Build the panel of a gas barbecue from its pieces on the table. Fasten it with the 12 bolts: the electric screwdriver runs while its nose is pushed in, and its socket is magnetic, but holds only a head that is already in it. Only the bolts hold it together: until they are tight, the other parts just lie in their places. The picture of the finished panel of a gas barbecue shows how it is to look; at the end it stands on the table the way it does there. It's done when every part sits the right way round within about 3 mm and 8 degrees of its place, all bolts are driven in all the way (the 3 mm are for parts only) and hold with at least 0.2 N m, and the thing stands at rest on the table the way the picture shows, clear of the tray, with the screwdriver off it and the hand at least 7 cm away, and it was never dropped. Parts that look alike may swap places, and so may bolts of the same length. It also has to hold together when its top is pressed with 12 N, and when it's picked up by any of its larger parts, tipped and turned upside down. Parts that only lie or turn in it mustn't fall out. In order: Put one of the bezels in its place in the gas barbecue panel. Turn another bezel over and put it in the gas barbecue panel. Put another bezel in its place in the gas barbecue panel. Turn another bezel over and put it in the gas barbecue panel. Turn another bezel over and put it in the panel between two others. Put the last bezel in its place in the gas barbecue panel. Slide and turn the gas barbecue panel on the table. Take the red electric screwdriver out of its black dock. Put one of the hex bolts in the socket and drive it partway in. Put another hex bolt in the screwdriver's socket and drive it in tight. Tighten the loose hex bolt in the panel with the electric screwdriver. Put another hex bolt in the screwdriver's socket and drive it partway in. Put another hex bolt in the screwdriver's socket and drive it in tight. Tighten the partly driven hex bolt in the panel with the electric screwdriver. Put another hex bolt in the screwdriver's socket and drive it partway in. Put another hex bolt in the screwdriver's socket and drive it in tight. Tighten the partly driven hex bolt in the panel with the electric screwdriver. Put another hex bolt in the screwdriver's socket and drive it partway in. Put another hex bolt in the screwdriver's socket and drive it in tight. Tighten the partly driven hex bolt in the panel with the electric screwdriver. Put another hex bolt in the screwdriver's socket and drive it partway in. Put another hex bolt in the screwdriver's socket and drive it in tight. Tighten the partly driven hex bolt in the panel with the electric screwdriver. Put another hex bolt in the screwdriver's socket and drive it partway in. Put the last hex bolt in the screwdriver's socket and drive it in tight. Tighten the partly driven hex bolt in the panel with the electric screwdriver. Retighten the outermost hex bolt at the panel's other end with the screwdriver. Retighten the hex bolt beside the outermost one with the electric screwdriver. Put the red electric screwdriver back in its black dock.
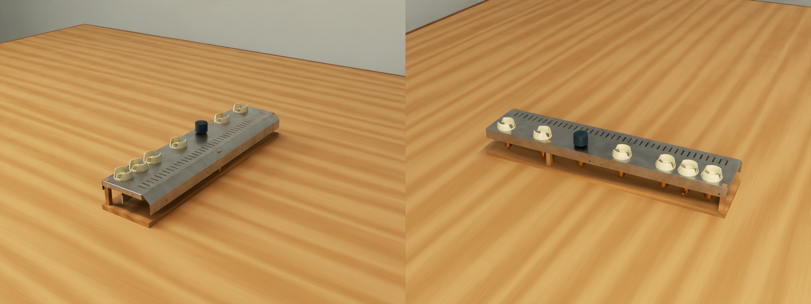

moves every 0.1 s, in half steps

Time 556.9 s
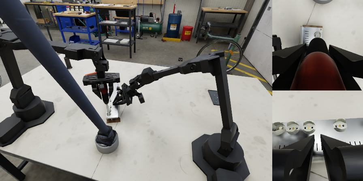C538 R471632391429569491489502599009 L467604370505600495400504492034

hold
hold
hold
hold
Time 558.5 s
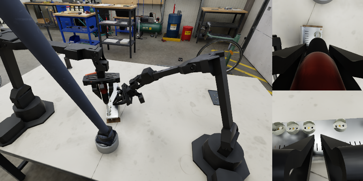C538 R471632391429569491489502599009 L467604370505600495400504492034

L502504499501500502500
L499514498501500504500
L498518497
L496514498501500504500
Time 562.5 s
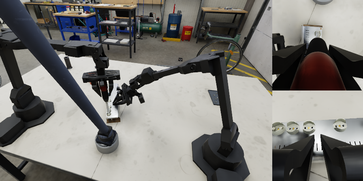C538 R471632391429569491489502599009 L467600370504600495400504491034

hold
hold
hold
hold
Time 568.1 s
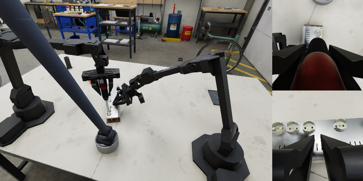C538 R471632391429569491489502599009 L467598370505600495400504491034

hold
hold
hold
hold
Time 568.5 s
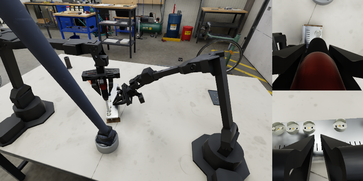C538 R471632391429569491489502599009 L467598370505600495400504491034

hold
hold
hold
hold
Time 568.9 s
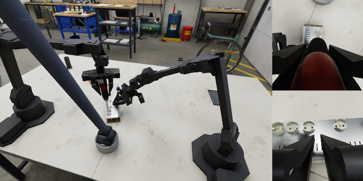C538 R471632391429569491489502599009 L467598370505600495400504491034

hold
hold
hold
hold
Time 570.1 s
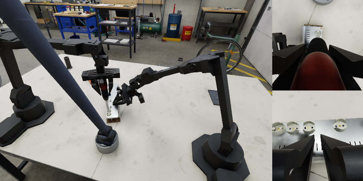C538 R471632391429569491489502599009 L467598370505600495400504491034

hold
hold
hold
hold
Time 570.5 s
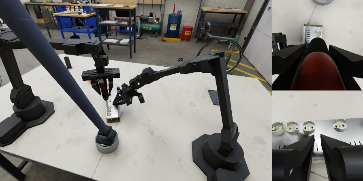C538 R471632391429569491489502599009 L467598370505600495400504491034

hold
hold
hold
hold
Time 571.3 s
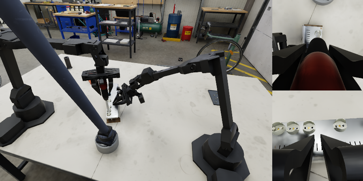C538 R471632391429569491489502599009 L467598370505600495400504491034

hold
hold
hold
hold
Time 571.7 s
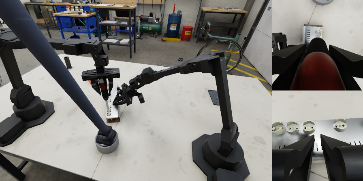C538 R471632391429569491489502599009 L467598370505600495400504491034

hold
hold
hold
hold
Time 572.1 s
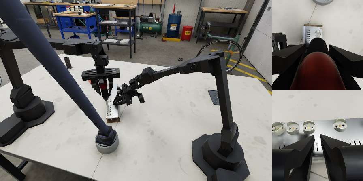C538 R471632391429569491489502599009 L467598370505600495400504491034

hold
hold
hold
hold
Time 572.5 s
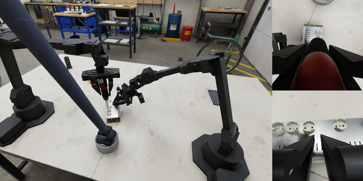C538 R471632391429569491489502599009 L467598370505600495400504491034

hold
hold
hold
hold
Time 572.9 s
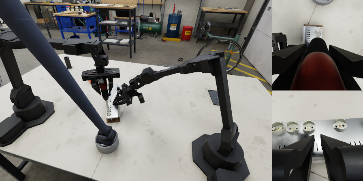C538 R471632391429569491489502599009 L467598370505600495400504491034

hold
hold
hold
hold
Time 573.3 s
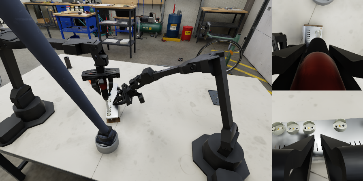C538 R471632391429569491489502599009 L467598370505600495400504491034

hold
hold
hold
hold
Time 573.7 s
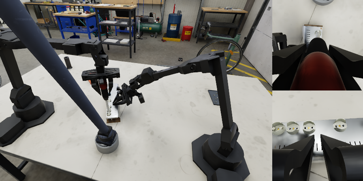C538 R471632391429569491489502599009 L467598370505600495400504491034

hold
hold
hold
hold
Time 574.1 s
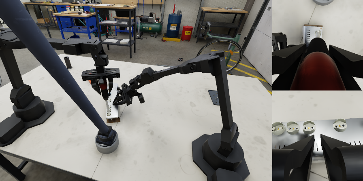C538 R471632391429569491489502599009 L467598370505600495400504491034

hold
hold
hold
hold
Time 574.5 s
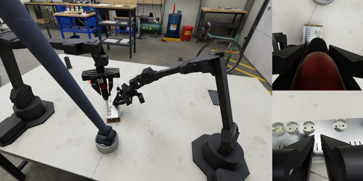C538 R471632391429569491489502599009 L467598370505600495401504491034

hold
hold
hold
hold
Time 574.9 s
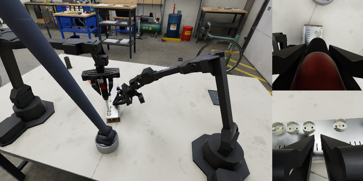C538 R471632391429569491489502599009 L467598370505600495401504491034

hold
hold
hold
hold
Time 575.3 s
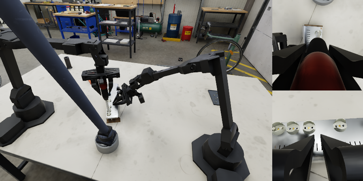C538 R471632391429569491489502599009 L467598370505600495401504491034

hold
hold
hold
hold
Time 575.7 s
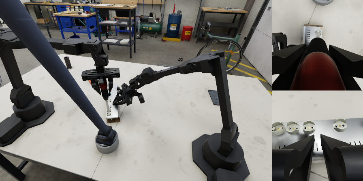C538 R471632391429569491489502599009 L467598370505600495401504491034

hold
hold
hold
hold
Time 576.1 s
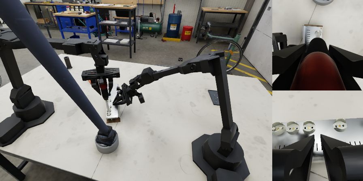C538 R471632391429569491489502599009 L467598370505600495401505491034

hold
hold
hold
hold
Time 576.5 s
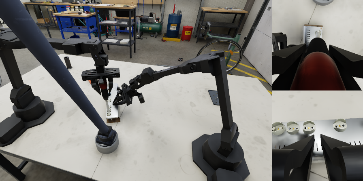C538 R471632391429569491489502599009 L467598370505600495401505491034

hold
hold
hold
hold
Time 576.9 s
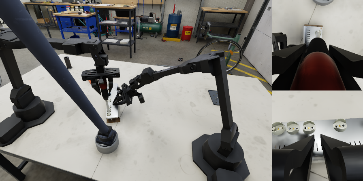C538 R471632391429569491489502599009 L467598370505600495401505491034

hold
hold
hold
hold
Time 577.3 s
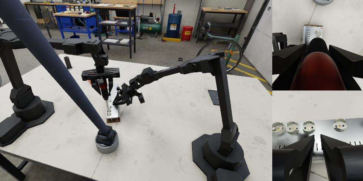C538 R471632391429569491489502599009 L467598370505600495401505491034

R506514495499498496500 L502464499
R495476504504498502500 L502454499
R491452504506498505500 L498446504
R491442504 L492440513500498490500
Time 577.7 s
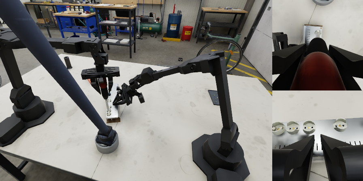C538 R471632391429570491489503599009 L467596370505600495400504491034

R487430499507494503500 L480442527500494490500
R487418492506490498500 L465442545500490490500
R486416481506482488500 L448448565501486492500
R487416468507474475500 L432458581502482496500
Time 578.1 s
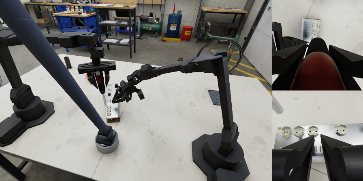C538 R471626389434574486485505599009 L462592376506600495401505486034

R488428457509470461491 L423464592502478496500
R493448449513468449500 L418468598502476496500
R496472446517472438500 L415472601502476496500
R497492448521478433500 L412478600504476495500
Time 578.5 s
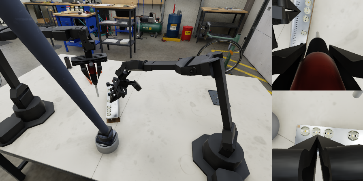C538 R471621381462590481473509596000 L450590392504600497404503474034

R497502455526486437500 L410482601504474495500
R498506462529492445500 L409482603505474496500
R497510472528498457500 L410482604503474498500
R497510482524500468500 L412480600503476498500
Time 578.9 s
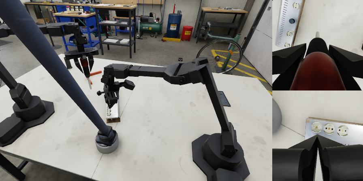C538 R471625374493599492471506596000 L436590408503600498408502461034

R496508491518500480500 L419480590503478498500
R496502501 L428480579503480498500
R494498505 L443480561503484498500
L455482544505488496500
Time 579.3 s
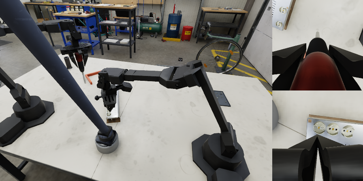C538 R471627373501600497471503596000 L426590421502600499413501451034

R494488505 L469484529
hold
L490484507504498495500
hold
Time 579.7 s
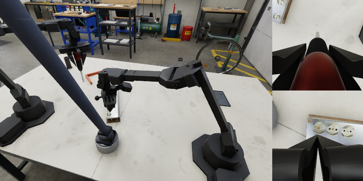C538 R471627373501600497471503596000 L423590424502600499414501449034

hold
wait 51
R496494505
R499502506501502502500
R500506507
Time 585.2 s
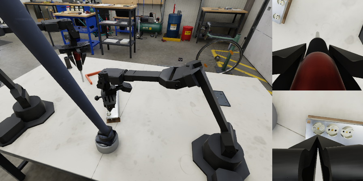C538 R471628373500600497471503596000 L423590424502600499414501449034

R503510508
hold
R499500506
hold
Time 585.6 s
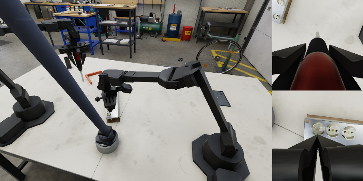C538 R471630373501600497472503596000 L423590424502600499414501449034

hold
R498494504
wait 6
R498492501
R497494500
R497496500
R496500498
R496502498
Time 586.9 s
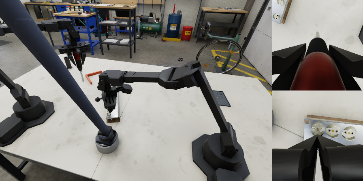C538 R471630373501600497472503596000 L423590424502600499414501449034

hold
R499502498
R502508496502500499500
R505516496500500497500
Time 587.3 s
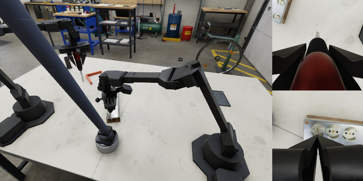C538 R471631373500600497472503596000 L423590424502600499414501449034

R506522495499500496500
R506524495498500494500
hold
hold
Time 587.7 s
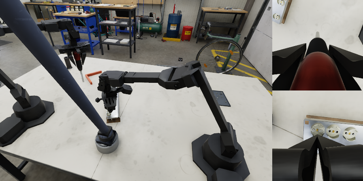C538 R471631373500600497472503596000 L423590424502600499414501449034

hold
hold
hold
hold
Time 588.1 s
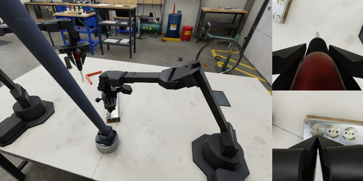C538 R471631373500600497472503596000 L423590424502600499414501449034

hold
hold
hold
hold
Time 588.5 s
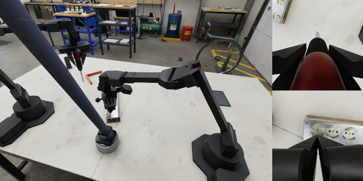C538 R471631373500600497472503596000 L423590424502600499414501449034

hold
hold
hold
hold
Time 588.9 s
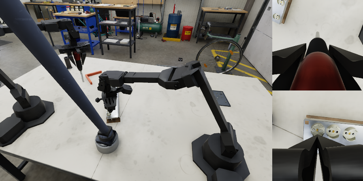C538 R471631373500600497472503596000 L423590424502600499414501449034

hold
hold
hold
hold
